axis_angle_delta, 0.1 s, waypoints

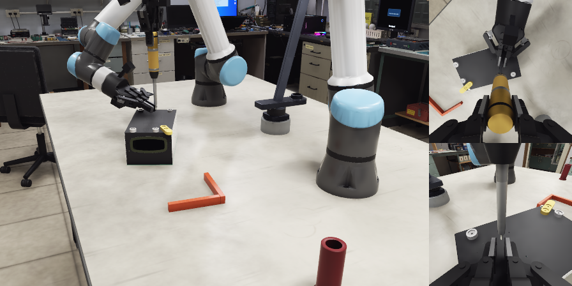R 428 -62 123, -60 71 -37, 76 64 0, 10. L 410 -39 330, 0 0 -100, -64 -77 0, 30. Camera 755 1112 471, -40 -84 -36, -91 42 1

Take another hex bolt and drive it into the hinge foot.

right position: 1.9 -3.1 2.0; rotation: 0.75 -0.24 0.62 0.2; gripper: 1.3
left position: -0.1 2.2 3.0; rotation: 0.01 0.01 1.00 0.5; gripper: 0.0
